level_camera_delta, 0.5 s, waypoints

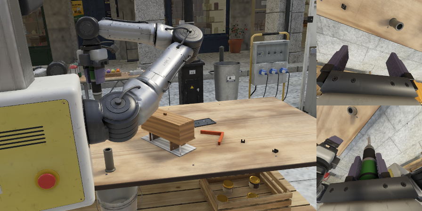R -231 180 909, 0 100 1, 87 1 -49, 33. L -385 325 981, 0 100 0, 97 0 26, 94. Base. Camera 629, -2 30 95, 100 6 0

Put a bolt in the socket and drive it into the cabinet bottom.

R500499501500500500467 L500499501500500500500 B576488383
